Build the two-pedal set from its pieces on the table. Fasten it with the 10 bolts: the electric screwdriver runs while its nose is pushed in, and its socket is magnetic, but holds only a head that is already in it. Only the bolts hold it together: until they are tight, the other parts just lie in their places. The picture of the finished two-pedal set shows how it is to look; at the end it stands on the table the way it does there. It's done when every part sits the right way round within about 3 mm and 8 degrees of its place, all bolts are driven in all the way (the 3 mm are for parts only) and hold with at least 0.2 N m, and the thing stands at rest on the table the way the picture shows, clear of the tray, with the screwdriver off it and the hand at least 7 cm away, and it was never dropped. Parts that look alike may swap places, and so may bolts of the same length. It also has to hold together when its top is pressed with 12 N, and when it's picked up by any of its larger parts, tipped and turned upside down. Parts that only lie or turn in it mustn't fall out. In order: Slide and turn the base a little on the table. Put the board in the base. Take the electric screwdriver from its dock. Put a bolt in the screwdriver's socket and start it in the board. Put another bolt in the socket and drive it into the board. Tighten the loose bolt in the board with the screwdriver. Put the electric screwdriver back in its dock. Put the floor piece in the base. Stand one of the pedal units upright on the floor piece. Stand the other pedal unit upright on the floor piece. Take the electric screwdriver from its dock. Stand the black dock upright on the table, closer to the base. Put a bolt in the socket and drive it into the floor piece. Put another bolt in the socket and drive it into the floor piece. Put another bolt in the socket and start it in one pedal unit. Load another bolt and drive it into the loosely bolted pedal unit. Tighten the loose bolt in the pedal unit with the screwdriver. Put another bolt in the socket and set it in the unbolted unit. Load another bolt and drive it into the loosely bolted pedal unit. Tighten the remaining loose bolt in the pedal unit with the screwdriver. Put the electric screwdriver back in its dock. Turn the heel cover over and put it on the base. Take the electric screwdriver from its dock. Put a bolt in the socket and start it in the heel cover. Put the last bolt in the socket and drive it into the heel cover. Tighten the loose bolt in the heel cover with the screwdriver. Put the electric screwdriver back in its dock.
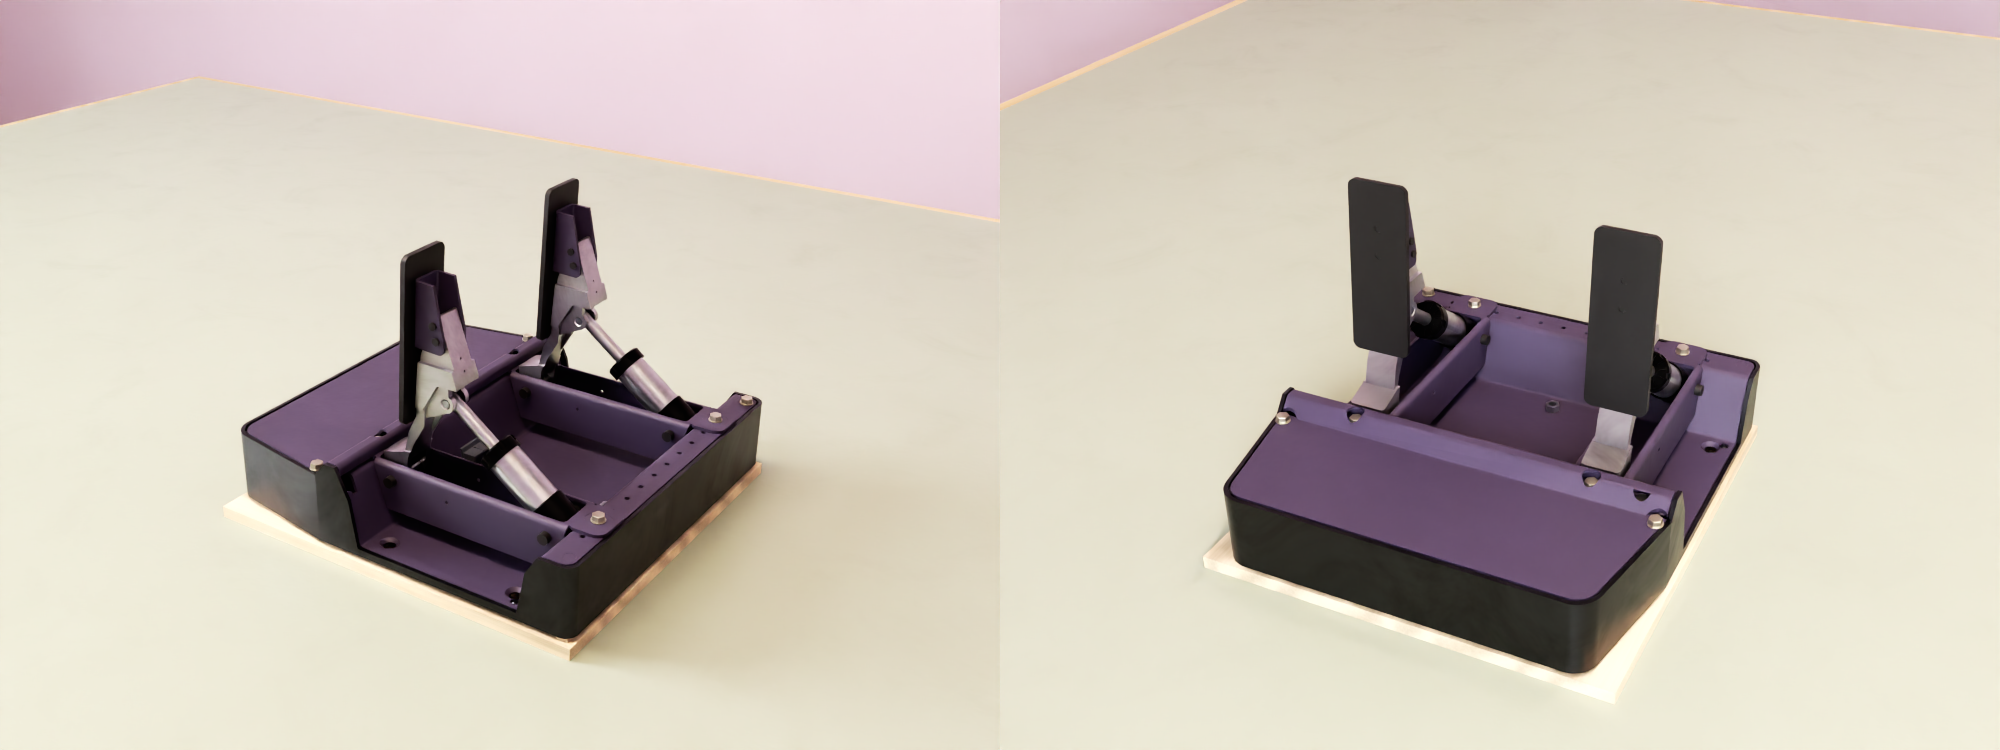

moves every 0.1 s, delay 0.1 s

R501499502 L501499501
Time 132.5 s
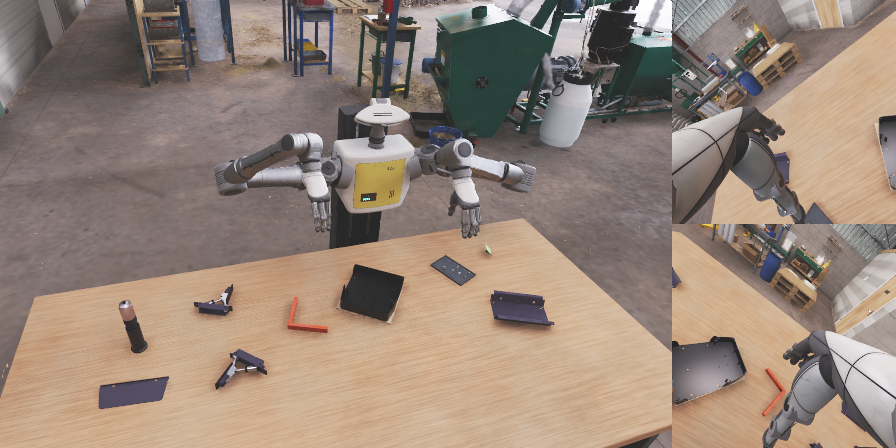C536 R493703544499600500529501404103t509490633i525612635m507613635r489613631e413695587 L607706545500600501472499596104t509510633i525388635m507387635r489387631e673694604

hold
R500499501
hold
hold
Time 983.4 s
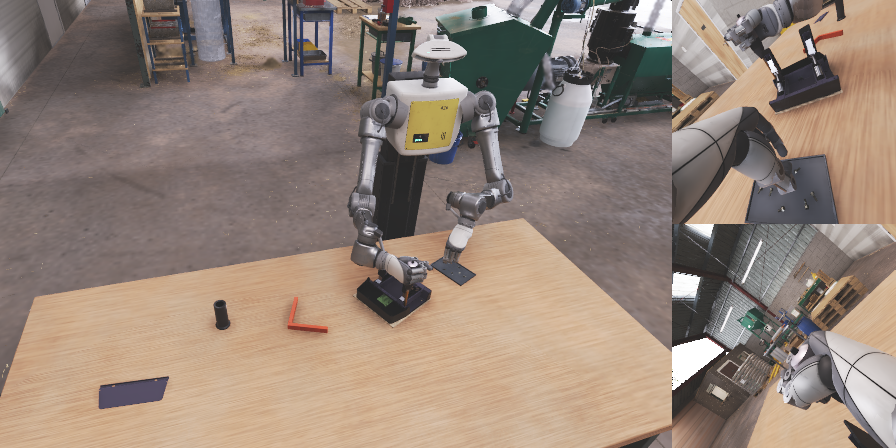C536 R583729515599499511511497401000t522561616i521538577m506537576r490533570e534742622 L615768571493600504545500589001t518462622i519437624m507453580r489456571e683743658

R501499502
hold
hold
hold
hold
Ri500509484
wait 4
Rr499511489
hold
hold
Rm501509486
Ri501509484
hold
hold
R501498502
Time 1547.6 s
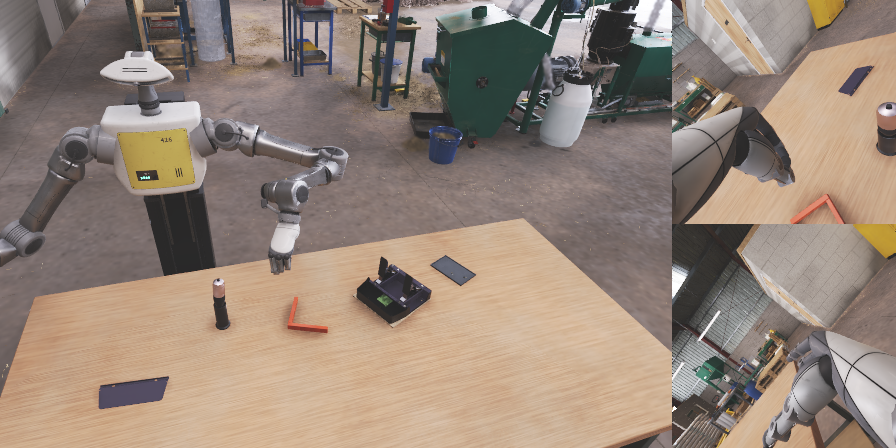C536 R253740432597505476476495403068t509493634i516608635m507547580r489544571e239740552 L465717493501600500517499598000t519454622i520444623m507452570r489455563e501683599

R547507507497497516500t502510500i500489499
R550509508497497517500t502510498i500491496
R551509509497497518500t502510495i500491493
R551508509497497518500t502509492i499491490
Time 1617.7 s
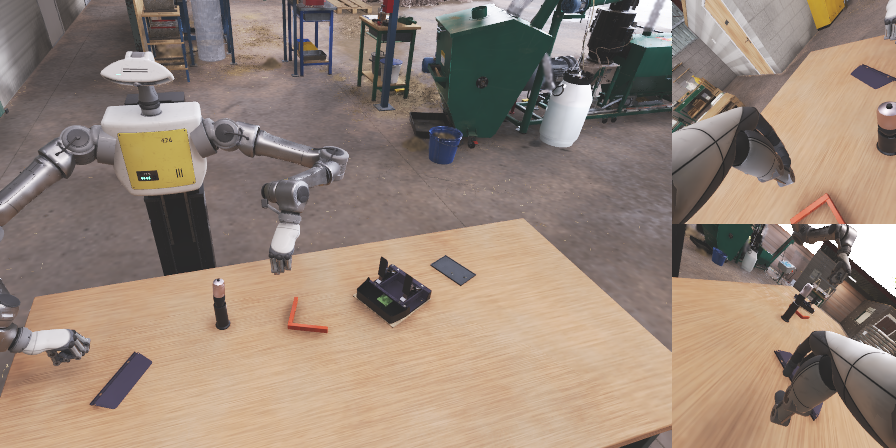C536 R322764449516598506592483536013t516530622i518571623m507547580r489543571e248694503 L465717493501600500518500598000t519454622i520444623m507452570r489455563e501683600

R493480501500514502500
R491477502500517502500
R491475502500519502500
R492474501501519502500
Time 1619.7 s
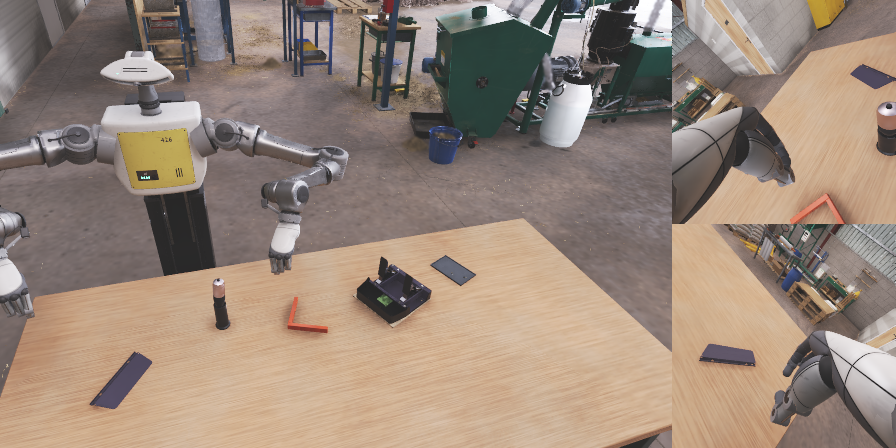C536 R306717449500600499566499425013t516530622i518571623m507547580r489543571e219658522 L465717493501600500517500598000t519454622i520444623m507452570r489455563e501683599

hold
hold
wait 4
B500496500
B500487500
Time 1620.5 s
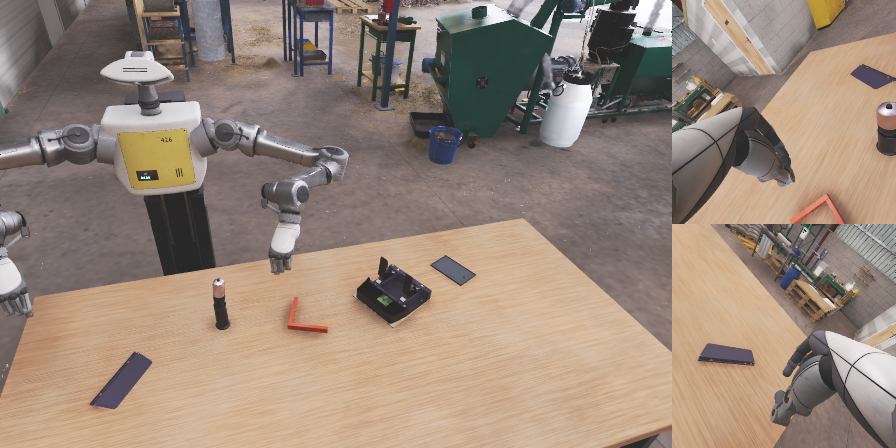C536 R306717449500600499566500425013t516530622i518571623m507547580r489543571e219658522 L465717493501600500518500598000t519454622i520444623m507452570r489455563e501683599

B501475500
B502463500
B502452501
B502443501
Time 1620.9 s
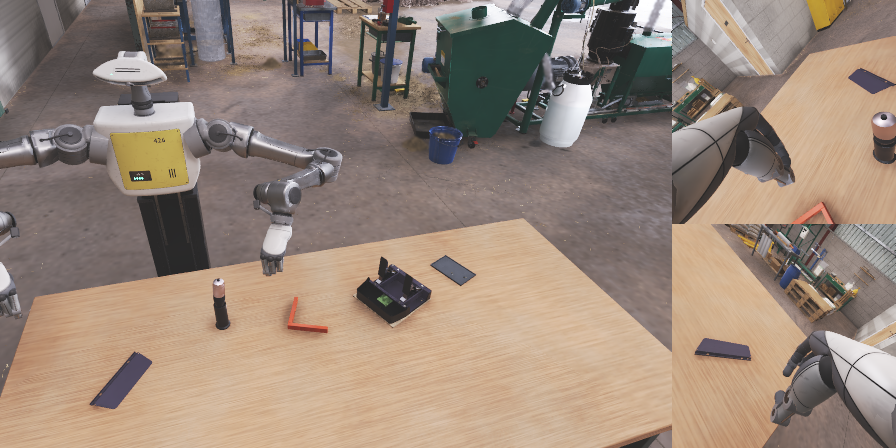C536 R295716446499600499566500425013t516530622i518571623m507547580r489543571e205658517 L454717490500600500518500598000t519454622i520444623m507452570r489455563e487683595

B502437500
B502434500
B502434501
B502438501
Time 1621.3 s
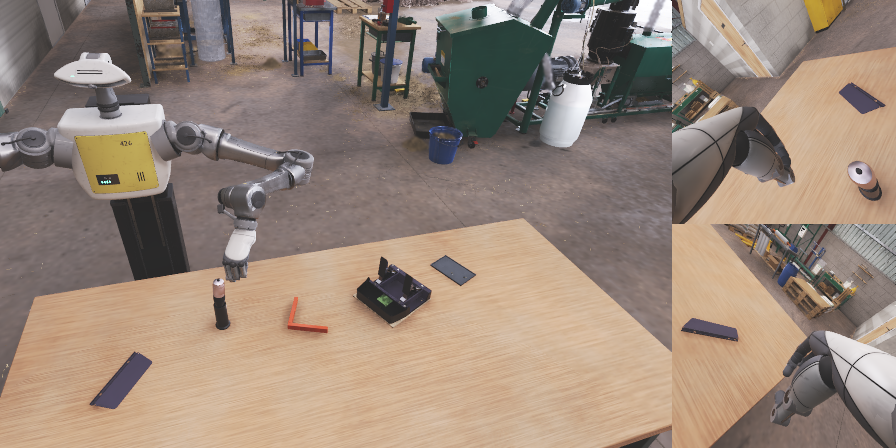C536 R273717439500600499566500425013t516530622i518571623m507547580r489543571e186658511 L432717483501600500517500598000t519454622i520444623m507452570r489455563e467683590

B502443500
B501450500
B501460500
B501473500
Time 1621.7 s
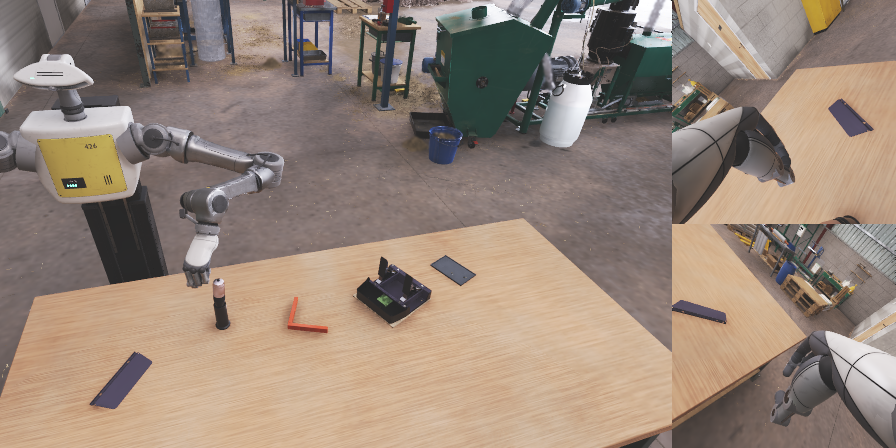C536 R250717432500600499566500425013t516530622i518571623m507547580r489543571e163658504 L408717476501600500517499599000t519454622i520444623m507452570r489455563e444683583

B501485500
hold
hold
hold
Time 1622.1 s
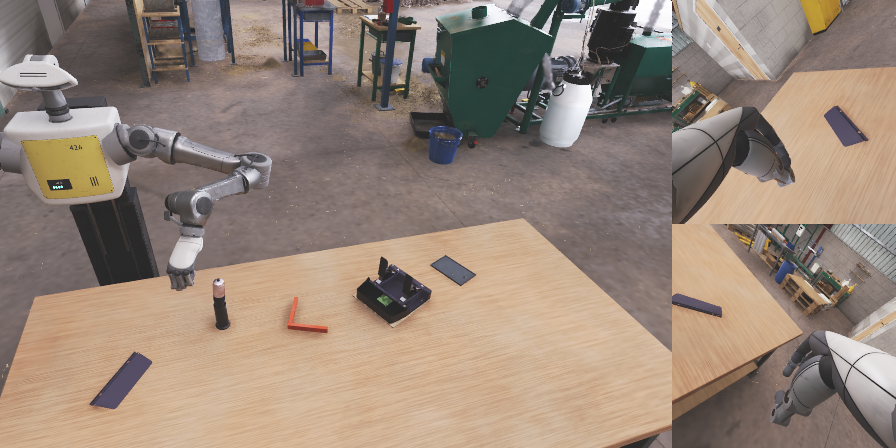C536 R243717429500600499566500425013t516530622i518571623m507547580r489543571e155658502 L401717474501600500517499599000t519454622i520444623m507452570r489455563e437683581

hold
hold
hold
hold
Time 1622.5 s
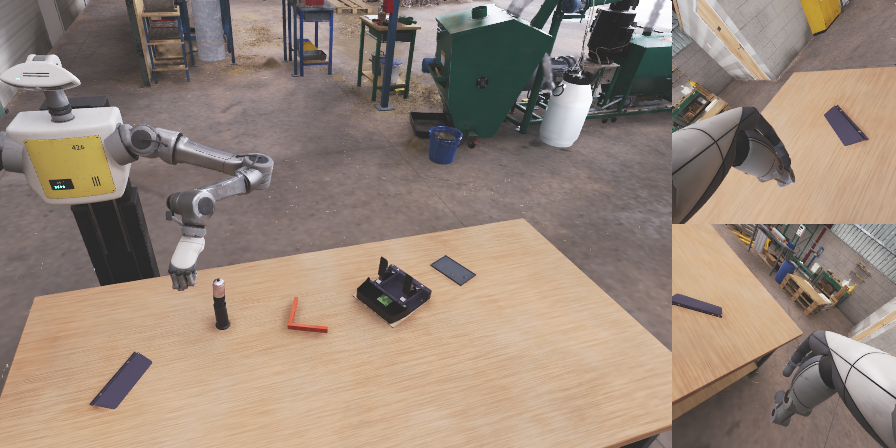C536 R243717430500600499566500425013t516530622i518571623m507547580r489543571e155658502 L401717474501600500517500599000t519454622i520444623m507452570r489455563e437683581

hold
hold
hold
hold
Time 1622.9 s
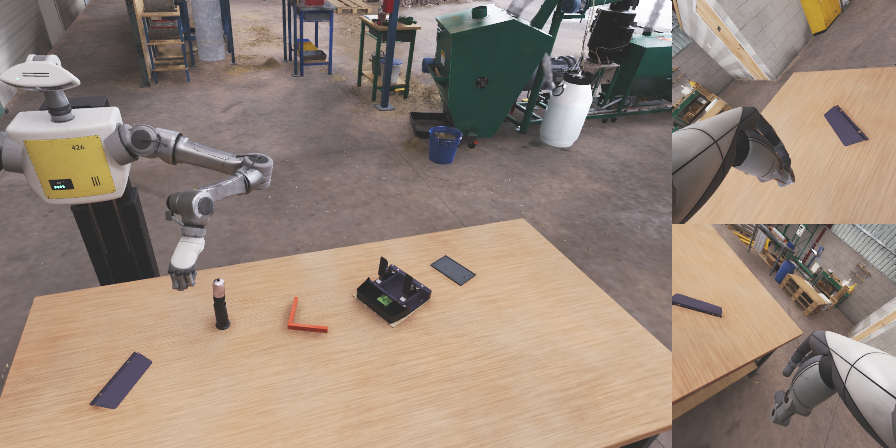C536 R243717430500600499566500425013t516530622i518571623m507547580r489543571e155658502 L402717474501600500517500599000t519454622i520444623m507452570r489455563e437683581

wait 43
L499500501500501500500
L497501500500503500500
L494504499500505499500m500500501
L490509498500509499500t500500499i500499500m500500502r500501503
L486514497500514499500t499505500i499495501m499500505r500501506
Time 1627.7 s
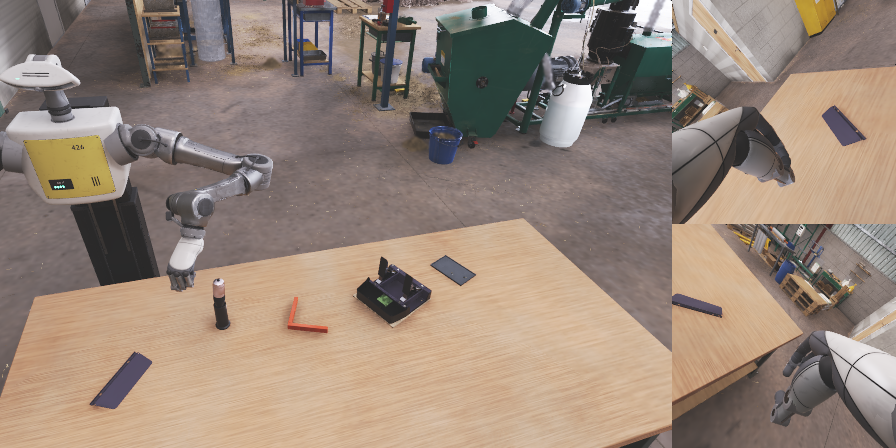C536 R243717430500600499566500425013t516530622i518571623m507547580r489543571e155658502 L400718474501600500521499598000t519454622i520444623m507452570r489455563e437683580

L483517495500517498500t499507500i499493501m499502506r500502507
L480519495501519498500m500503505r500501506
L480519495501519498500m500501504
L480520495501519498500
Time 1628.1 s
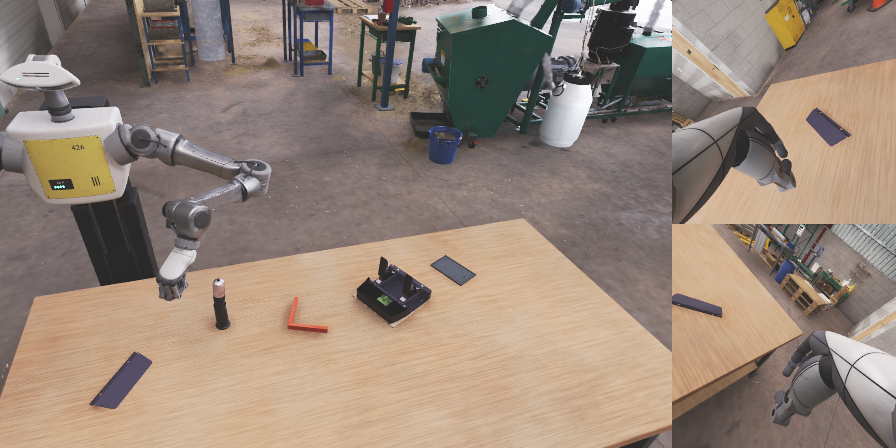C536 R243717430500600499566500425013t516530622i518571623m507547580r489543571e155658502 L394725472504600501543498590000t518460622i519438624m507454576r489457570e435687575

L480519496500519498500
L480519496500519498500m500499502
L479519495501519498500
L479518494501519498500
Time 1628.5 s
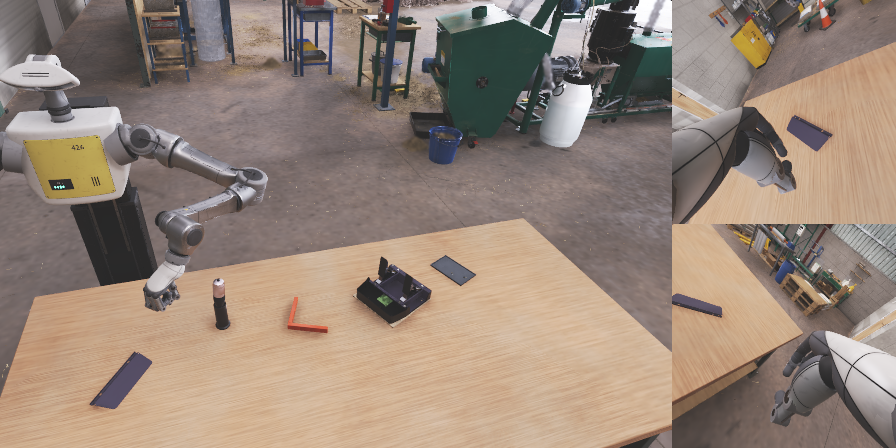C536 R243717430500600499566500425013t516530622i518571623m507547580r489543571e155658502 L385734470507600500566495575000t518461622i519437624m507454579r489457572e432691569

L479519495501519497500m500499501
L480519495501519497500
L480519496502519497500
L480518496502519498500
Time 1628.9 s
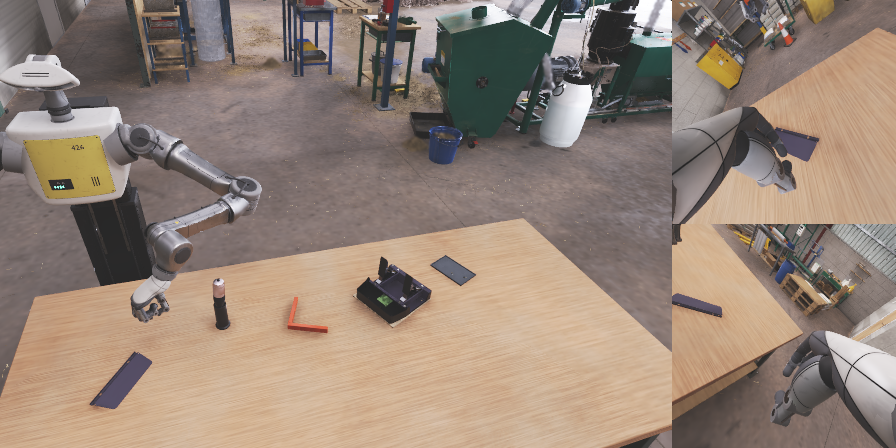C536 R243717430500600499566500425013t516530622i518571623m507547580r489543571e155658502 L377742467511599499584491553000t518461622i519437624m507453580r489457572e428695560

L480519496501519497500
L480518495501518497500
L480519495502518497500
L479519495502519497500
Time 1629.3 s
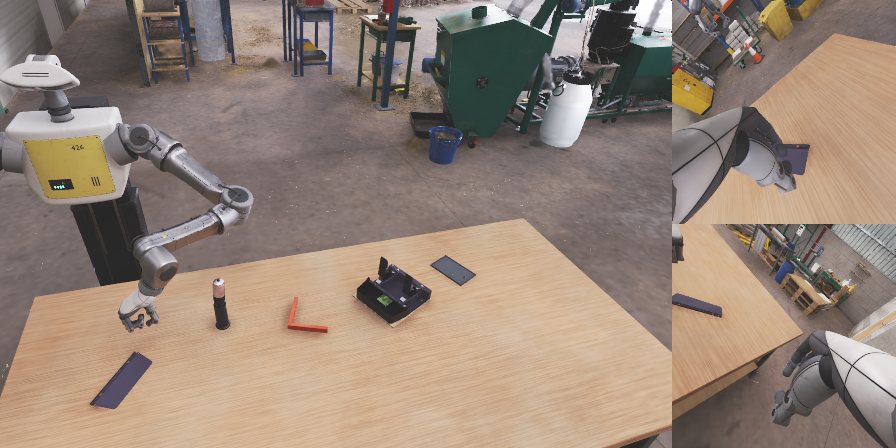C536 R243717430500600499566500425013t516530622i518571623m507547580r489543571e155658502 L367751465515599498596486525000t518461622i519437624m507453580r489457572e420700547

L479520496501519497500
L480519496501519496500
L481519497502519496500
L481518497502518497500
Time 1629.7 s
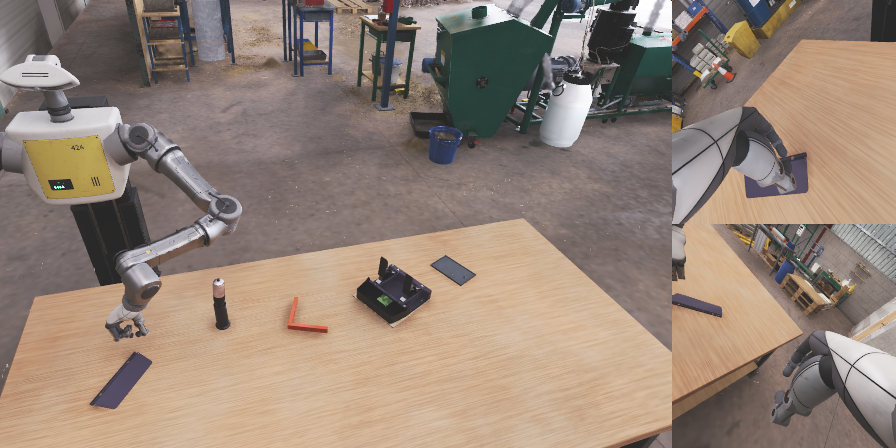C536 R243717430500600499566500425013t516530622i518571623m507547580r489543571e155658502 L359759463519598495598481500000t518461622i519437624m507453580r489457572e414702540

L482520497501517497500
L485522497501515497500
L491523498501511498500
L495521499500506498500
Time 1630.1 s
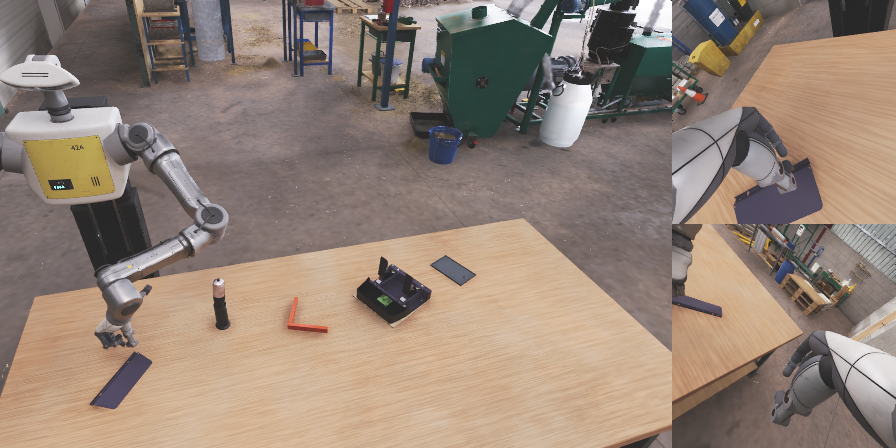C536 R243717430500600499566500425013t516530622i518571623m507547580r489543571e155658502 L351770461522597493593477473000t518461622i519437624m507453580r489457572e404706531

L499516500
L501510500500501500500
L501505501
hold
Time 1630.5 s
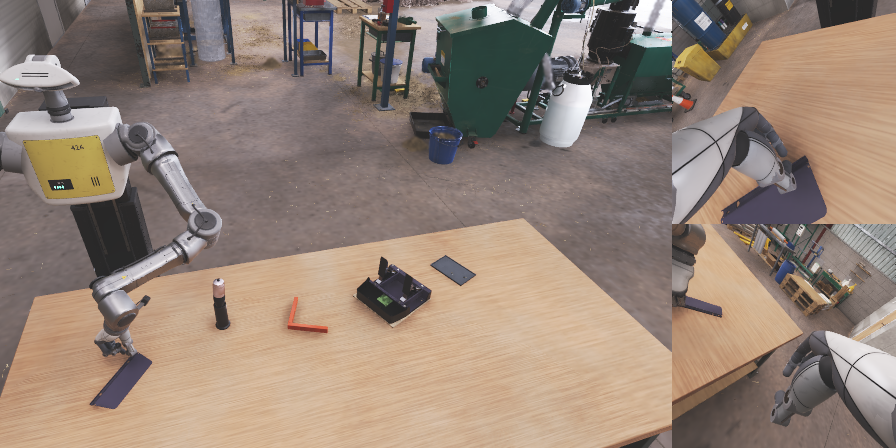C536 R243717430500600499566500425013t516530622i518571623m507547580r489543571e155658502 L351775460523597492592476469000t518461622i519437624m507453580r489457572e401707530

hold
hold
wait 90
L501500501
L502502501
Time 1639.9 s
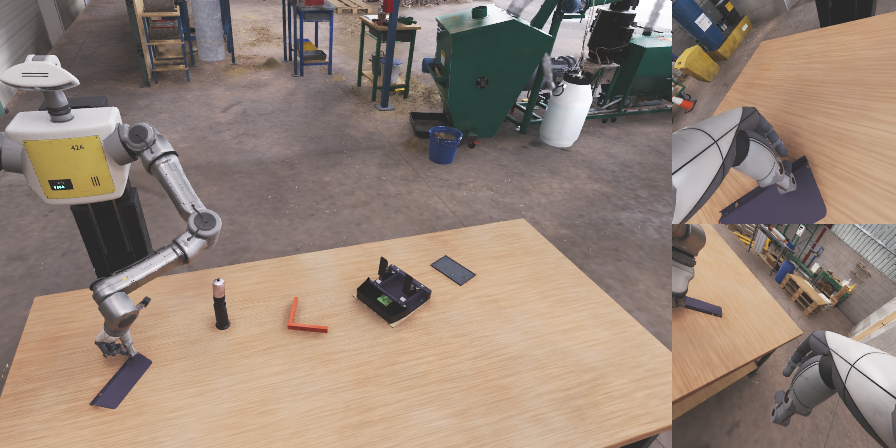C536 R243717430500600499566500425013t516530622i518571623m507547580r489543571e155658502 L351776461523597492592476469000t518461622i519437624m507453580r489457572e401708530

L503505501
L503507501
L503506502
L502504502499499499500
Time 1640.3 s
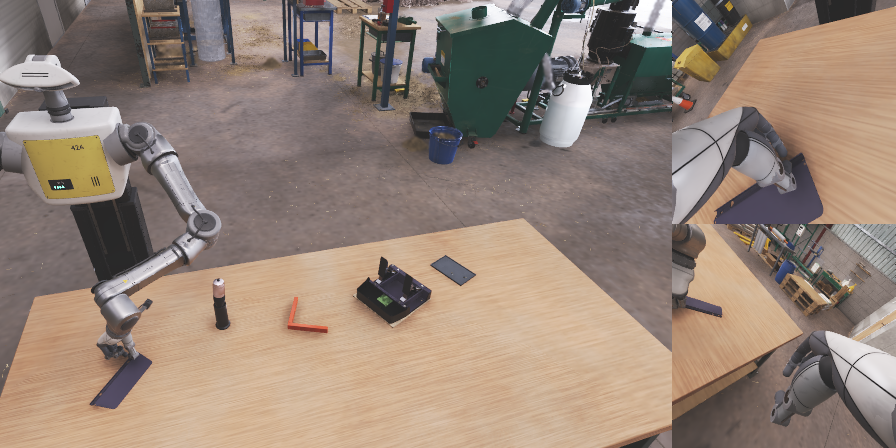C536 R243717430500600499566500425013t516530622i518571623m507547580r489543571e155658502 L352779460523597492592476469000t518461622i519437624m507453580r489457572e401708530

hold
L501500501500500500500
hold
hold
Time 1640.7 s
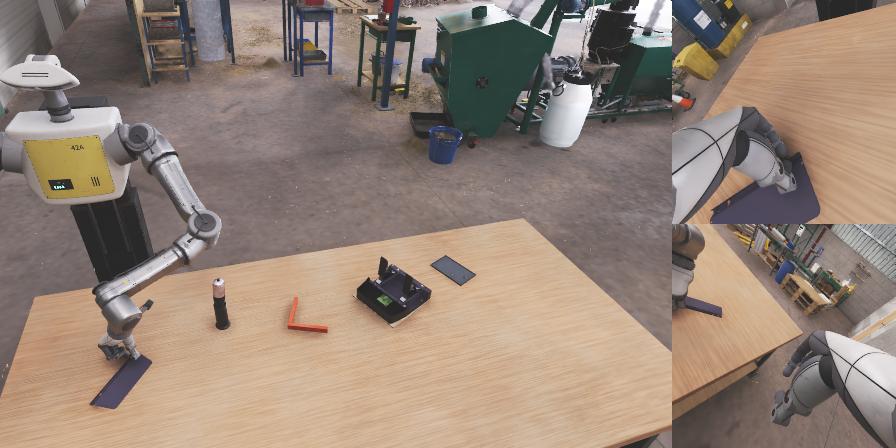C536 R243717430500600499566500425013t516530622i518571623m507547580r489543571e155658502 L352780461523597492592476470000t518461622i519437624m507453580r489457572e401709531

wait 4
L501500501
L501501501
L500501501
L500501501
L500502501t500501501
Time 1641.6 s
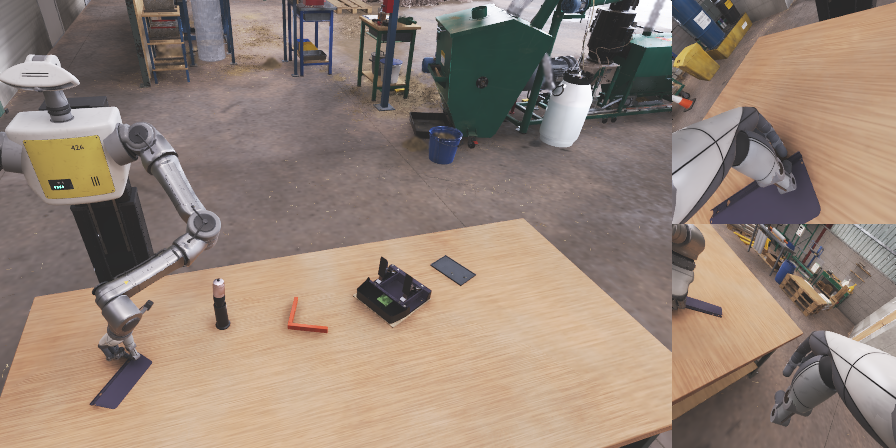C536 R243717430500600499566500425013t516530622i518571623m507547580r489543571e155658502 L352780461523597492592476470000t518461622i519437624m507453580r489457572e401709530

Lt500498501i500503500
Lt500497501i500505500
Lt501496501
Lt501496501i501505500
Lt501496501i501504500
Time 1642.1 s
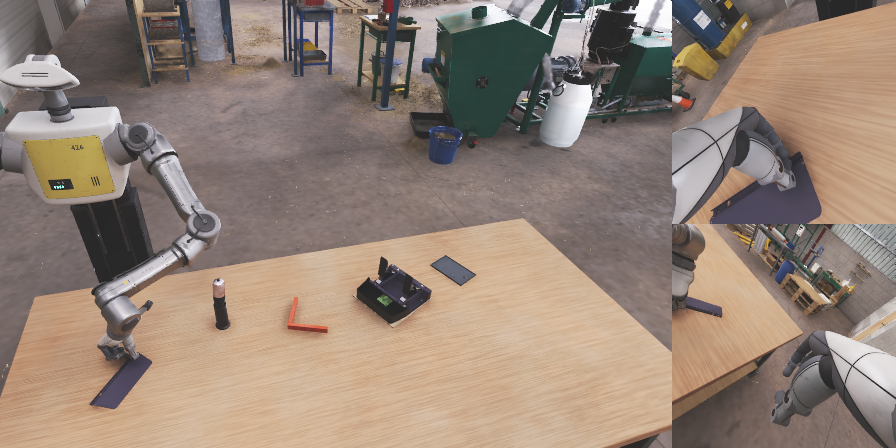C536 R243717430500600499566500425013t516530622i518571623m507547580r489543571e155658502 L352780460523597492592475470000t518458622i519441624m507453580r489457572e400709530

Lt500498499i501503498
L502502502t501490496i502511494m500500497r500500498
Lt501494497i501507496r500500497
Lt500494498i500506498m500500496r500500497
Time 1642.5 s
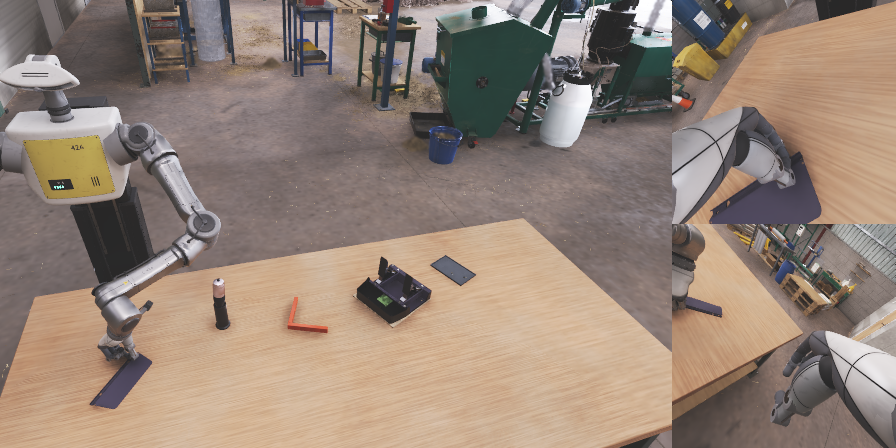C536 R243717430500600499566500425013t516530622i518571623m507547580r489543571e155658502 L352780460523597492592475470000t519456622i520444623m507453579r489457570e400709530

L501502502t501493498r500499497
Lt501492497i501507497m500500498
Lt501491497m500500498r500499498
Lt501490496i502508496
Lt501490496i502509495r500500499
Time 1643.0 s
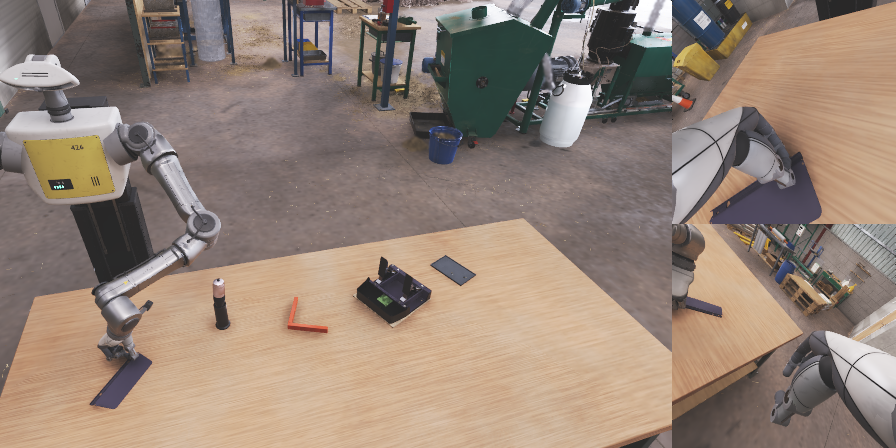C536 R243717430500600499566500425013t516530622i518571623m507547580r489543571e155658502 L352780460523597492592476470000t519456622i520444624m507453574r489455566e400709530

Lt501489496m500500499r500500499
Lt501488495i501510494m500500499e492514503
Lt501487495i501511494m500500498r500500499
Lt501487494i502512493
L502501501t502486494r500499499
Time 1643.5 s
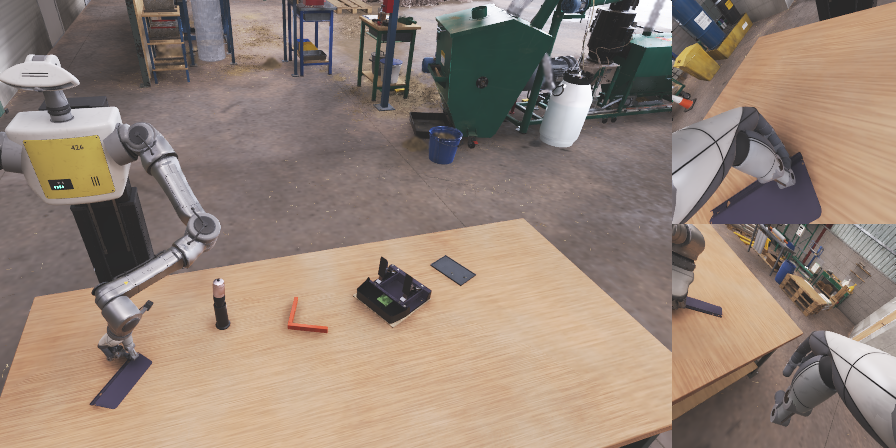C536 R243717430500600499566500425013t516530622i518571623m507547580r489543571e155658502 L352780460523597492592476470000t519456622i520444624m507453573r489455565e399713532

L502499501t502485493i503513492m500500499r500499499
L501498501t502484493i500514492r500499498
L500497501t502484492i501514491m500499499
L501497501t502483491i503515491m500499499
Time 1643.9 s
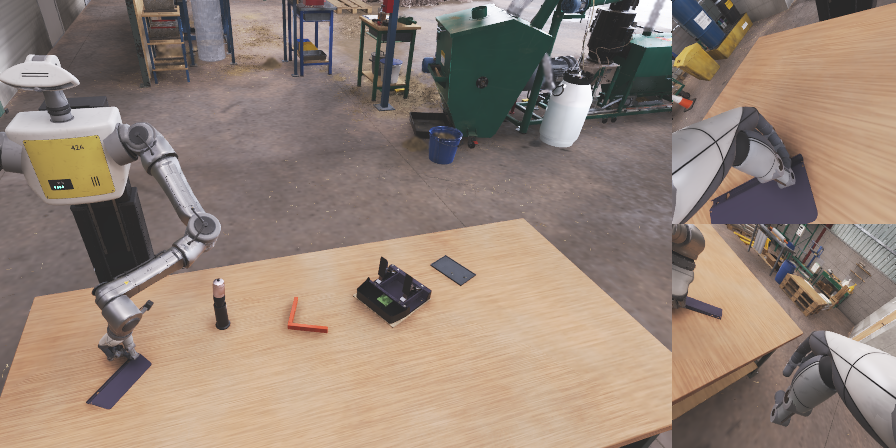C536 R243717430500600499566500425013t516530622i518571623m507547580r489543571e155658502 L352780461523597492592476470000t519456623i520444624m507453572r489454564e399712532

Lt502482490m500499499
Lt502481490i503516490m500500499r500500499
Lt502481490i503517489m500500499
Lt503480489m500500499
Lt503479488i503518488m500500499r500500499
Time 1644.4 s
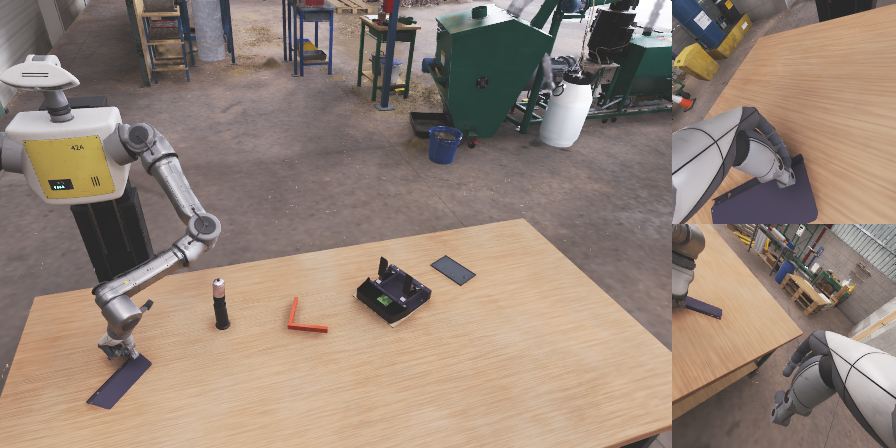C536 R243717430500600499566500425013t516530622i518571623m507547580r489543571e155658502 L352779460523597492592476470000t519455623i520445624m507452570r489454562e399712532

Lt503479488m500500499r500499499
Lt503478488m500500499
Lt503478488
Lt503478488m500500499r500500499
Lt503478488
Lt503479488
Lt503479488
Lt503478488
Lt503478488
Lt503478488
Lt503478488
Lt503478488
Lt503478487
Lt503478487
Lt503478487
Lt503478487
Lt503478487
Lt503478487
Lt503478487
Lt503478487
Lt503478487
Lt503478487
Lt503478487
Lt503478487
Lt503478487
Lt503478487
Lt503478487
Lt503478487
Lt503478487
Lt503478487i503518489
Lt503478487
Lt503478487
Lt503478487
Lt503478487
Lt503478487
Lt503478487
Lt503478487
Lt503478487
Lt503478487
Lt503478486
L498499501500499500500t504478486
L496499501500497500500t504478486
L491498500499493500500t504478486
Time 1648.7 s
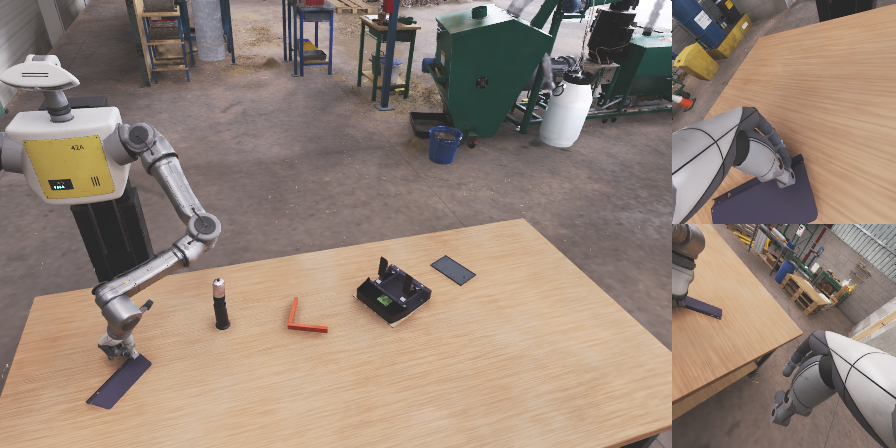C536 R243717430500600499566500425013t516530622i518571623m507547580r489543571e155658502 L352779460523597492592476470000t519455623i520445624m507452568r489453560e399712532

L486498499499490500500t504478486
L482498498500487500500t504477486i503517489
L480499497500484500500t504477486
L479500495500482500500t504478486
